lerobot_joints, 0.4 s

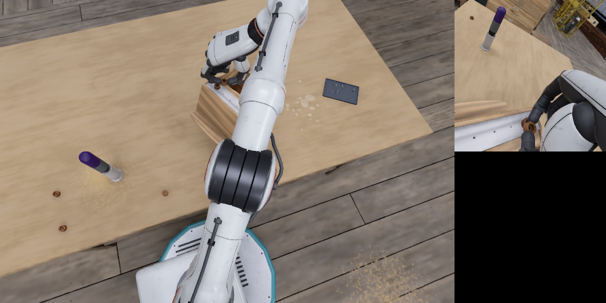R joints 35 41 56 -104 -115 111, 641 -247 217, 2 4 -100, 34 94 4, 6, tips 25 46 154, 25 84 156, 9 64 89, -14 61 79, -31 59 72. Torso joints 415. Base. Camera 196 -93 838, 32 -13 -94, -32 -95 3
{"j1.pos": 35.1, "j2.pos": 40.9, "j3.pos": 56.4, "j4.pos": -104.3, "j5.pos": -114.9, "j6.pos": 111.2, "grip.pos": 5, "thumb_x.pos": 24.8, "thumb_y.pos": 46.4, "thumb_z.pos": 154.5, "index_x.pos": 25.4, "index_y.pos": 83.9, "index_z.pos": 155.9, "middle_x.pos": 9.2, "middle_y.pos": 63.8, "middle_z.pos": 89.2, "ring_x.pos": -14.2, "ring_y.pos": 60.8, "ring_z.pos": 79.4, "little_x.pos": -31.0, "little_y.pos": 59.1, "little_z.pos": 72.5, "t1.pos": 415.0, "forward.pos": 0.0, "left.pos": 0.0, "turn_left.pos": 0.0}

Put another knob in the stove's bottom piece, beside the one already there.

{"j1.pos": 35.6, "j2.pos": 37.6, "j3.pos": 63.4, "j4.pos": -106.4, "j5.pos": -111.1, "j6.pos": 106.8, "grip.pos": 0, "thumb_x.pos": 26.0, "thumb_y.pos": 51.6, "thumb_z.pos": 152.6, "index_x.pos": 26.3, "index_y.pos": 79.3, "index_z.pos": 153.7, "middle_x.pos": 9.3, "middle_y.pos": 63.2, "middle_z.pos": 89.2, "ring_x.pos": -14.4, "ring_y.pos": 61.2, "ring_z.pos": 78.7, "little_x.pos": -30.4, "little_y.pos": 59.1, "little_z.pos": 72.6, "t1.pos": 415.0, "forward.pos": 0.0, "left.pos": -0.1, "turn_left.pos": 0.0}
